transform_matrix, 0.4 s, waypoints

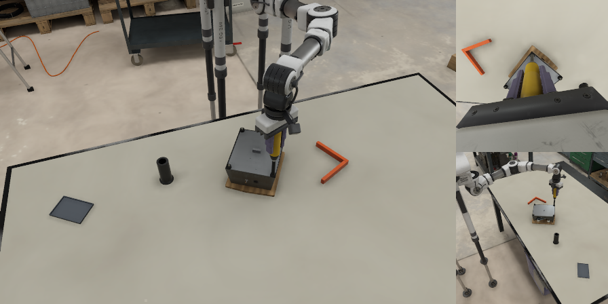R 855 -209 220, 0 1 -100, 34 -94 -1, 30. Base. Camera 1526 -526 954, -67 18 -72, 30 95 -4
matrix: 0.942 0.336 -0.002 0.855 0.336 -0.942 0.012 -0.209 0.002 -0.013 -1.000 0.220; gripper: 0.030
base: 0.000 0.000 0.000

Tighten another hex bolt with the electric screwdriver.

matrix: 0.942 0.336 -0.008 0.838 0.336 -0.942 0.011 -0.196 -0.004 -0.013 -1.000 0.247; gripper: 0.020
